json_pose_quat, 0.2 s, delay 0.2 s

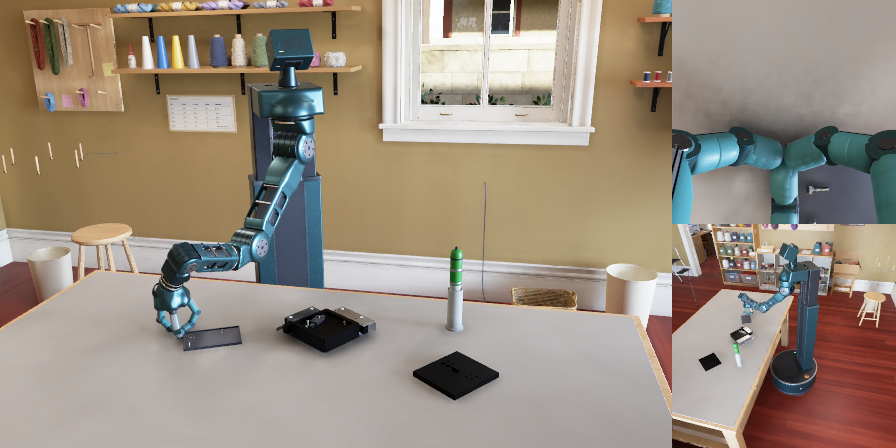R 375 -388 761, -6 14 -99, 58 81 8, 3, tips 0 -10 135, 8 5 134, -9 5 135. Base. Camera 1959 -369 1548, -92 24 -30, 26 96 -3
{"arm": {"position": [0.375, -0.388, 0.761], "rotation": [0.050, -0.303, -0.950, -0.056], "gripper": 0.003, "thumb": [0.000, -0.010, 0.135], "index": [0.008, 0.005, 0.134], "middle": [-0.009, 0.005, 0.135]}, "base": [0.000, 0.000, 0.000]}

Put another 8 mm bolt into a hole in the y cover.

{"arm": {"position": [0.358, -0.387, 0.761], "rotation": [-0.001, -0.304, -0.953, 0.000], "gripper": 0.000, "thumb": [0.000, -0.009, 0.135], "index": [0.007, 0.004, 0.134], "middle": [-0.008, 0.004, 0.134]}}
